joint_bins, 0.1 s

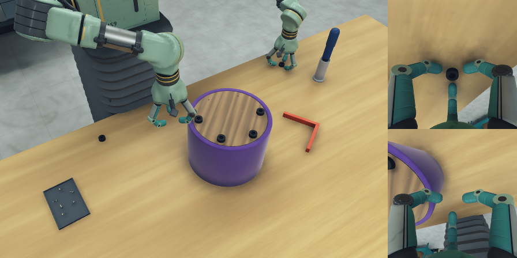R joints 118 13 -120 90 -85 81 1, 520 -43 226, 3 1 -100, -77 -64 -4, 42, tips 0 -29 133, 25 15 133, -25 15 133. L joints 75 92 -104 96 -113 72 -136, 299 597 1, 0 0 -100, -50 -86 0, 44, tips 0 30 133, 26 -14 133, -26 -15 132. Torso joints 322. Base. Camera 1130 -341 973, -56 34 -76, 51 86 0

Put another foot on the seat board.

127 136 126 143 123 122 132 77 128 128 128 128 128 128 128 128 128 128 128 128 128 128 128 128 52 128 123 128 124 130 128 132 130 128 128 128 128 128
